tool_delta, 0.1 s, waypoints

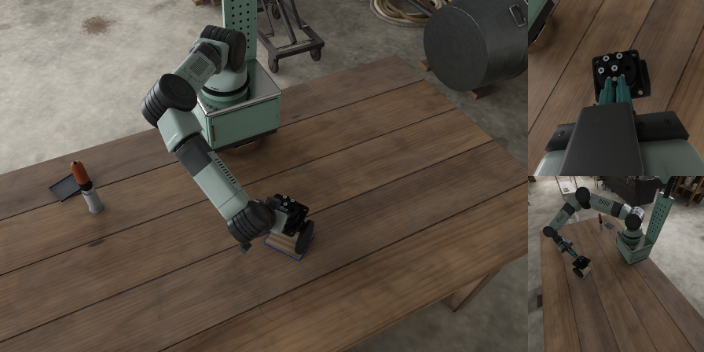R 58 938 650, 34 71 62, 87 0 -49, 8. Camera 1113, 1 77 64, 100 -2 0

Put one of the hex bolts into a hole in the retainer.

R496501503499511499492
